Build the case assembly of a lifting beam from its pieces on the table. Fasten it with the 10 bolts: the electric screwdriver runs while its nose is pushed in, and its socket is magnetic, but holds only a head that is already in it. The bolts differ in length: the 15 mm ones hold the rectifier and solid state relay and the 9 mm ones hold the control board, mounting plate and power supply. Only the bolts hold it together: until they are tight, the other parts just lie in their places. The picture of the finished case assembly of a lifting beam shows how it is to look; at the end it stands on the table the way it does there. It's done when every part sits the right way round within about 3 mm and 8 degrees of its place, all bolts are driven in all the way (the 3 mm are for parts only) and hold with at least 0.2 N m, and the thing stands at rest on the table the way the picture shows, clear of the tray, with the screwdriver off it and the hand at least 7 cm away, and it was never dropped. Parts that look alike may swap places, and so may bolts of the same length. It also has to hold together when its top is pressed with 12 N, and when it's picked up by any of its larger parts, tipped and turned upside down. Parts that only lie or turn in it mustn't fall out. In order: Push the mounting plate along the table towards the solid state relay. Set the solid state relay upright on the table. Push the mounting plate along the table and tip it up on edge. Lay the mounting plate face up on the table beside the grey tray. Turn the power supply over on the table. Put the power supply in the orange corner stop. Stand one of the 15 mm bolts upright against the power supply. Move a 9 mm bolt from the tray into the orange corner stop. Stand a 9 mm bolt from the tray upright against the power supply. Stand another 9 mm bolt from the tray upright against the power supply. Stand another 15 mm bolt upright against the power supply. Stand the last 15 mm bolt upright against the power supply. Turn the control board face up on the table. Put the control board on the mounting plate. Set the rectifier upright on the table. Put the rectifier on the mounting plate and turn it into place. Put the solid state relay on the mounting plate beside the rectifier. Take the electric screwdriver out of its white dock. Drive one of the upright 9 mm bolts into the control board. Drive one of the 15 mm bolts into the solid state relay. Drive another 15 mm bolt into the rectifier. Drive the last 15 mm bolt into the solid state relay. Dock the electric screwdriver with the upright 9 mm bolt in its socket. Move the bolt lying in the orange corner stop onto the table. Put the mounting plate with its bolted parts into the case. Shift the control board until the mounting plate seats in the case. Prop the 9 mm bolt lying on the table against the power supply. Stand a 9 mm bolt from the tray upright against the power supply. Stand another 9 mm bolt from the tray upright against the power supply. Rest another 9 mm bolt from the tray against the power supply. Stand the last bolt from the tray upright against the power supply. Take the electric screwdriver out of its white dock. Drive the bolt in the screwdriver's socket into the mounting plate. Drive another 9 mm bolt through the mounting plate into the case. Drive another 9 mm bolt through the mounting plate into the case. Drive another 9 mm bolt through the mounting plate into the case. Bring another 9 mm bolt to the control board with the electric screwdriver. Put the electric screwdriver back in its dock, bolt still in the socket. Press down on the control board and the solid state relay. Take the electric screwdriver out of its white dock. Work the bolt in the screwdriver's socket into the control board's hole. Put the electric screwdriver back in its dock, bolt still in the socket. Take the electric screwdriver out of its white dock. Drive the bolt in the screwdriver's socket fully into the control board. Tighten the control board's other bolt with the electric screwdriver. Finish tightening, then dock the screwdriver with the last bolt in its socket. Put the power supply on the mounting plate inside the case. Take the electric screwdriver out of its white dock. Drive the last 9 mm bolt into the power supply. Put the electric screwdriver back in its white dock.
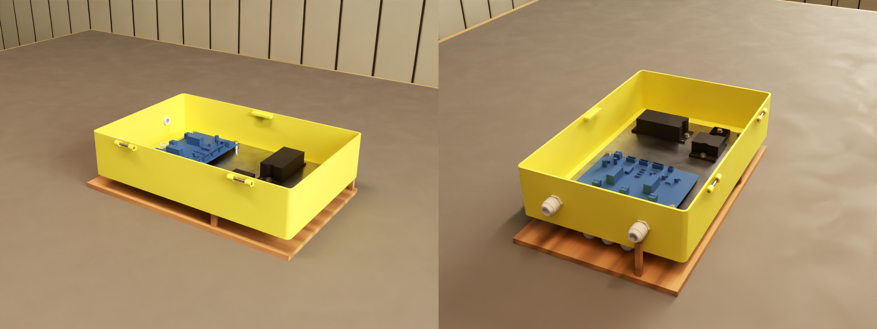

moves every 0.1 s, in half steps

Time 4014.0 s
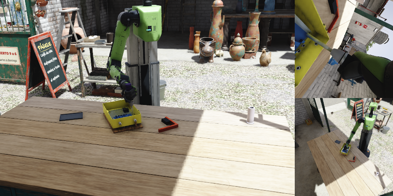C521 R464657655464517409593501463000t537565602i520534573m505533571r491529566e436640776

Ri502510479
hold
hold
hold
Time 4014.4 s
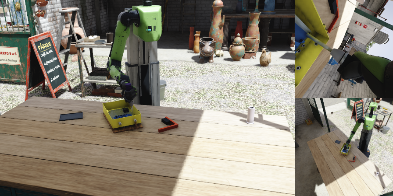C521 R464657655463517409593501463000t537565602i519534573m505533571r491529566e437640776

hold
hold
hold
hold
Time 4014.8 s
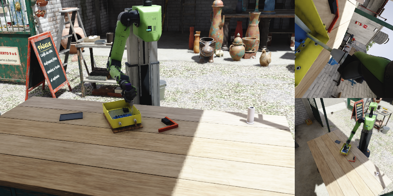C521 R464657655463517409593501463000t537565602i519534573m505533571r491529566e436640776

Rr499515490
hold
hold
hold
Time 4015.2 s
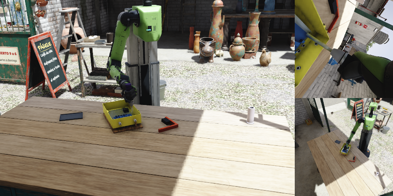C521 R464657654463517409593501463000t537565602i519534573m505533571r491530566e437640776

hold
Ri503510479
hold
hold
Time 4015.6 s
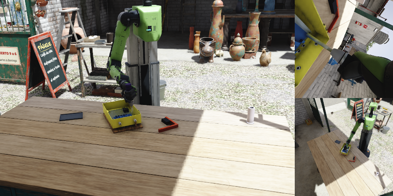C521 R464657654463517409593501463000t537565602i519534573m505533571r491529566e437640776

hold
hold
hold
hold
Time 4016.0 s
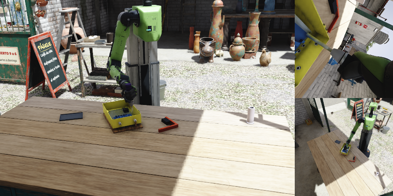C521 R464657654463517409593501463000t537565602i520534573m505533571r491529566e437640776

hold
Rr498515490
hold
hold
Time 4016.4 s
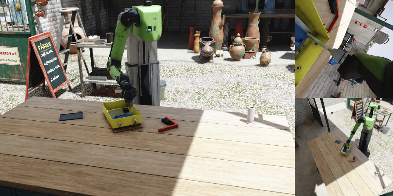C521 R464657654463517409593501463000t537565602i520534573m505533571r491529566e437640776

hold
hold
hold
hold
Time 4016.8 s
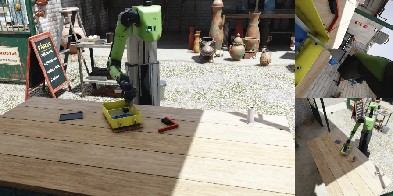C521 R464657655463517409593501463000t537565602i520534573m505533571r491529566e437640776

Rt498505497
hold
hold
hold
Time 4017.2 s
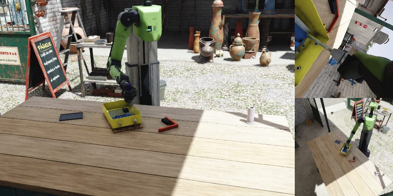C521 R464657655463517409593501463000t537565602i520534573m505533571r491529566e437640776

hold
hold
hold
hold
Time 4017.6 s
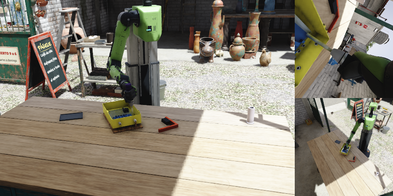C521 R464657654463517409593501463000t537565602i520534573m505533571r491529566e437640776

hold
Ri502510479
hold
hold
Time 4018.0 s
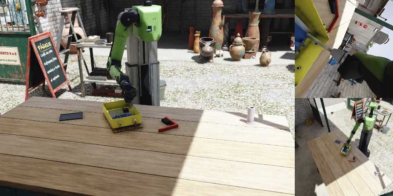C521 R464657654463517409593501463000t537565602i519534573m505533571r491529566e437640776

Rt497505498
hold
hold
Rm501512486
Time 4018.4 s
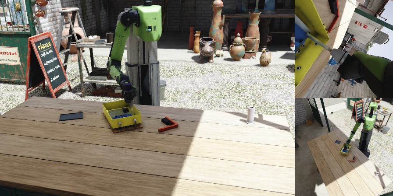C521 R464657654463517409593501463000t537565602i519534573m505533571r491529566e437640776

Rt497505497
hold
hold
hold
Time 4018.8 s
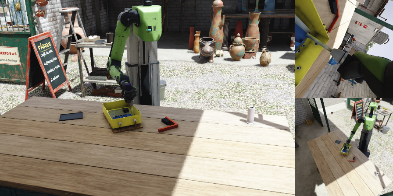C521 R464657654463517409593501463000t537565602i519534573m506533571r491529566e437640776

hold
Rt497505497
hold
hold
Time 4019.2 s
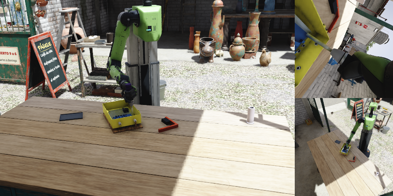C521 R464657654463517409593501463000t537565602i519534573m506533571r491529566e437640776

Rm500512485r499515489
hold
hold
hold
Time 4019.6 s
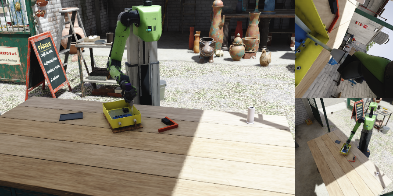C521 R464657655463517409593501463000t537565602i519534573m506533571r491529566e437640776

hold
hold
hold
Ri503510479
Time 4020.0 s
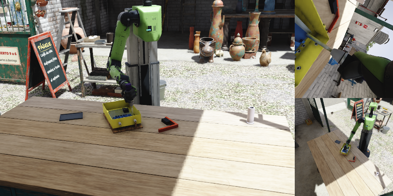C521 R464657654463517409593501463000t537565602i519534573m506533571r491529566e437640776

hold
Rr498515490
hold
hold
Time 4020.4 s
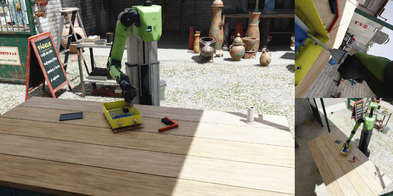C521 R464657654463517409593501463000t537565602i520534573m506533571r491529566e437640776

Rm499512486
hold
hold
hold
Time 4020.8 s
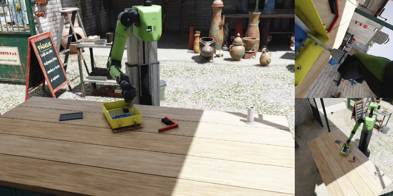C521 R464657654463517409593501463000t537565602i520534573m505533571r491529566e437640776

Rr499515490
Rm500512486
hold
hold
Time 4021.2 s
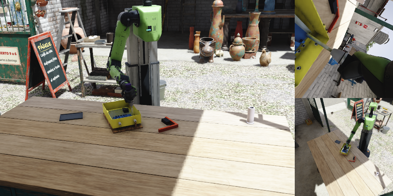C521 R464657654463517409593501463000t537565602i520534573m505533571r491529566e437640776

hold
hold
hold
Rm501512486
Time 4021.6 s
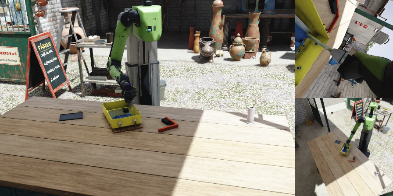C521 R464657654463517409593501463000t537565602i520534573m505533571r491529566e437640776

Ri502510479
hold
hold
hold
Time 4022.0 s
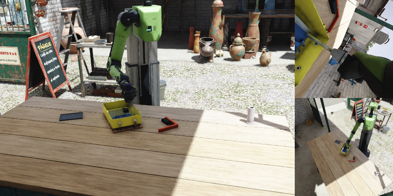C521 R464657654463517409593501463000t537565602i519534573m506533571r491529566e437640776

Rr498515490
hold
hold
Rm500512485
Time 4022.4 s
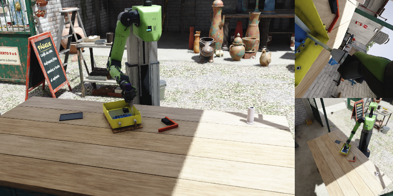C521 R464657654463517409593501463000t537565602i519534573m506533571r491529566e437640776

hold
hold
hold
hold
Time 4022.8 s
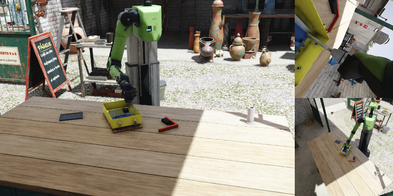C521 R464657654463517409593501463000t537565602i519534573m506533571r491529566e437640776

hold
hold
hold
hold
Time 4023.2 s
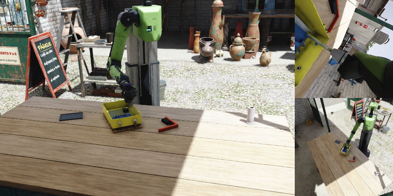C521 R464657654463517409593501463000t537565602i519534573m506533571r491529566e437640776

hold
hold
hold
Ri503510479
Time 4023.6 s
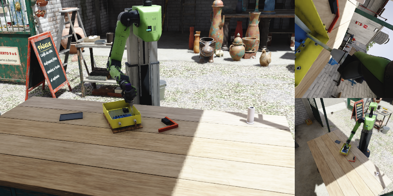C521 R464657654463517409593501463000t537565602i519534573m506533571r491529566e437640776

hold
hold
hold
Rm499512485
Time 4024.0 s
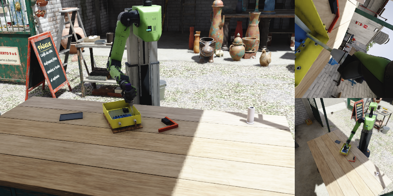C521 R464657654463517409593501463000t537565602i520534573m506533571r491529566e437640776

hold
hold
hold
hold
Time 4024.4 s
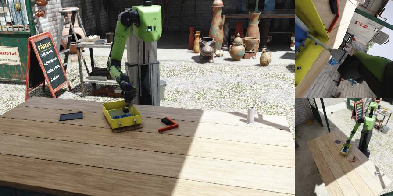C521 R464657654463517409593501463000t537565602i520534573m505533571r491529566e437640776

Rm500512485
hold
hold
hold
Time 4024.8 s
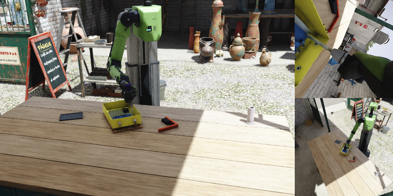C521 R464657654463517409593501463000t537565602i520534573m505533571r491529566e437640776

hold
Rm501512485
hold
hold
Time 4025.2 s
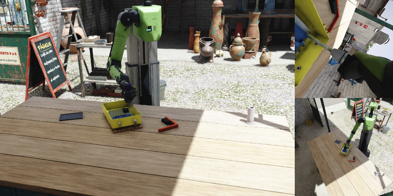C521 R464657654463517409593502463000t537565602i520534573m506533571r491529566e437640776

hold
hold
hold
hold
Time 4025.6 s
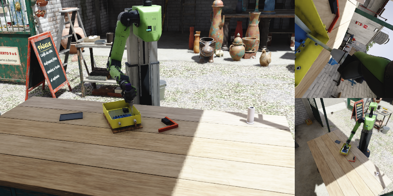C521 R464657654463517409593501463000t537565602i520534573m506533571r491529566e437640776

Rr499515489
hold
hold
Rt497504497m500512486
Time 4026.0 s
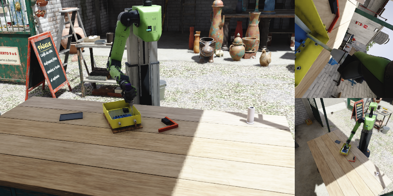C521 R464657654463517409593502463000t537565602i520534573m506533571r491529566e437640776

Ri502510480
hold
hold
hold
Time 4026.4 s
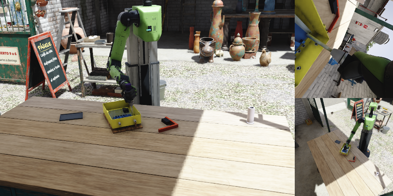C521 R464657654463517409593502463000t537566601i519534573m506533571r491529566e437640776

Rr498515490
hold
hold
hold
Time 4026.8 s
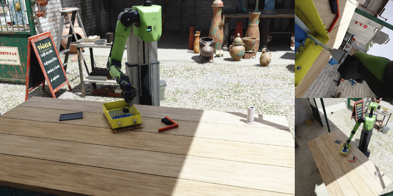C521 R464657654463517409593501463000t537566601i519534573m506533571r491529566e437640776

Rt497504499
hold
hold
hold
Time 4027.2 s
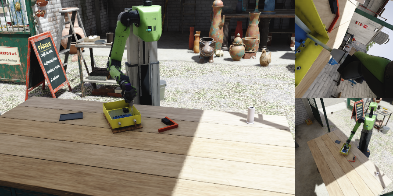C521 R464657654463517409593501463000t537565602i519534573m506533571r491529566e437640776

Rm499512485
R503506507505500502500
R511504499505500506500
R515502499504500509500
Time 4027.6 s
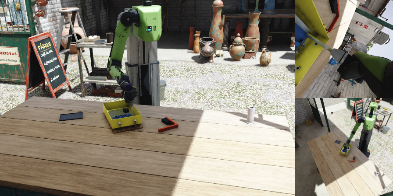C521 R464657654463517409593502463000t536565602i519534573m505533571r491529566e438640775

R514502502505500511500
R513502505506498513500
R514500507506498513500t497505497i503510480m500512485
R516500506504498514500
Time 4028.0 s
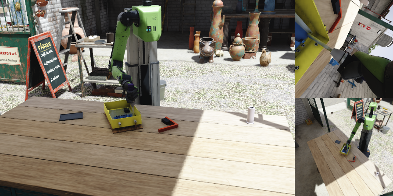C521 R467657653462515409593508463000t537565602i519534573m505533571r491529566e440640775

R519500502505498515500
R521502501507498514500t498503498
R520502500507498514500t498501499
R513504498506500513500t498500500m500512486
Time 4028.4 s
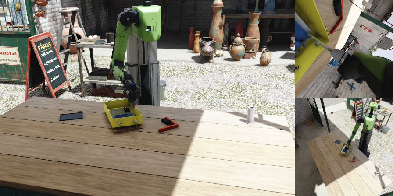C521 R470656654463513408592513464000t537565602i520534573m505533571r491529566e443641775

R507504497
Rt498501500
hold
hold
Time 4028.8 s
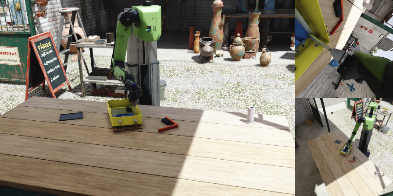C521 R471656654463513408593514465000t537564602i520534573m505533572r491529566e444641776

hold
hold
hold
Ri502510479m500512485
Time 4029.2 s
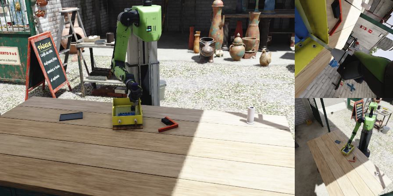C521 R472656655463514408593513465000t537563602i520534573m505534572r491529567e444642776

hold
hold
hold
hold
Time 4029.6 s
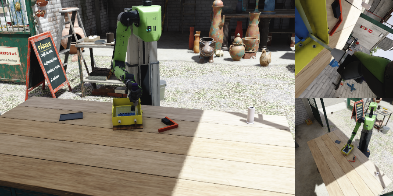C521 R472656655463514408593513465000t537563602i520534572m506533572r491529566e444642776

hold
hold
Ri501510480
hold
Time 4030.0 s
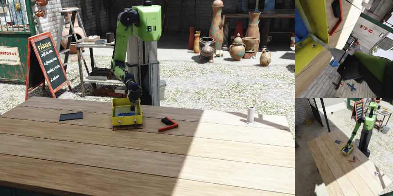C521 R471656655463514408593513465000t537563602i520534572m506533571r491529566e444641775

hold
R493504490t498502499
hold
Rt497503499i502510480
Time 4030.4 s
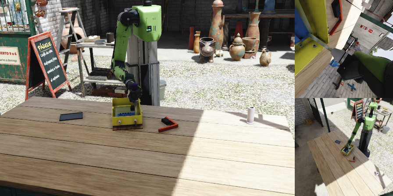C521 R471656655463514408593513464000t537563602i519534572m506533572r491529566e444641775

hold
hold
Rt498502499
hold
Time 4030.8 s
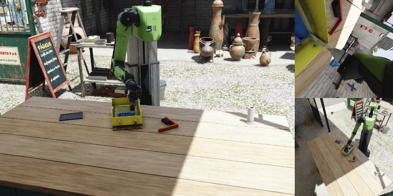C521 R471656654463514408592513464000t536563603i519534572m506533571r491529566e444641775

hold
hold
hold
hold
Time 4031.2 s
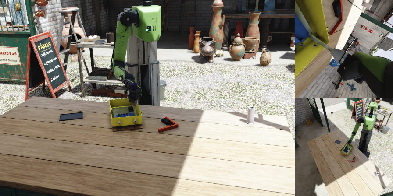C521 R471656654463513408592514465000t537563603i519534572m505533571r491529566e444641775

hold
hold
hold
Rr498516490
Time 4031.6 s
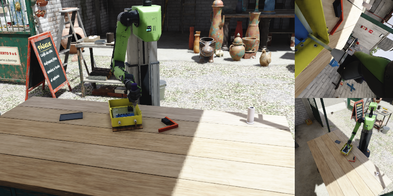C521 R471656654463513408593514465000t537563603i519534572m505533571r491529566e443641775

hold
hold
hold
hold
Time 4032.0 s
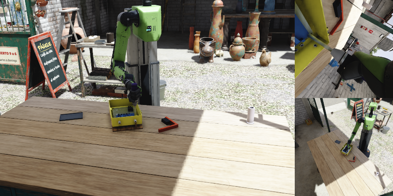C521 R471656655463513408593514465000t537563603i519534572m505533571r491529566e444641776

hold
hold
hold
hold
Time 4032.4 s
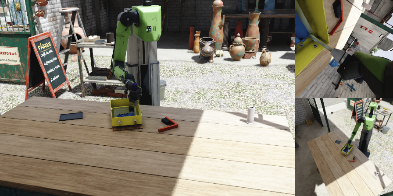C521 R471656655463513408593514465000t537563603i519534573m505533572r491529566e444641776

hold
hold
hold
hold
